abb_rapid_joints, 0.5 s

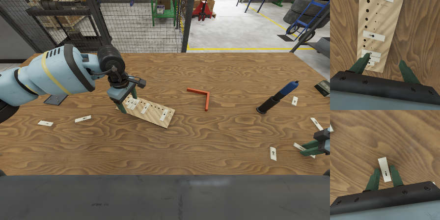R joints 99 100 -91 103 89 -68 -41, 332 -598 772, 0 0 -100, -70 71 0, 30. L joints 113 37 -86 101 -96 91 -49, 519 164 850, 0 0 -100, -92 38 0, 82. Torso joints 358. Base. Head 0 55. Camera 203 0 1249, 57 0 -82, 0 -100 0
T_ROB_R: MoveAbsJ [99.0,99.6,-91.1,102.8,88.7,-67.5,-41.3], vmax, fine, tool0;
T_ROB_R: g_MoveTo 29.8;
T_ROB_L: MoveAbsJ [113.4,36.7,-85.8,100.7,-95.9,91.1,-48.7], vmax, fine, tool0;
T_ROB_L: g_MoveTo 81.6;
Set_torso [358.5];
Set_base [0.0,0.0,0.0];
Set_head [-0.1,54.9];

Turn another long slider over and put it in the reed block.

T_ROB_R: MoveAbsJ [99.3,100.1,-90.3,103.2,88.9,-68.6,-41.3], vmax, fine, tool0;
T_ROB_R: g_MoveTo 15.7;
T_ROB_L: MoveAbsJ [112.6,37.5,-84.6,100.8,-94.3,90.0,-48.9], vmax, fine, tool0;
T_ROB_L: g_MoveTo 85.6;
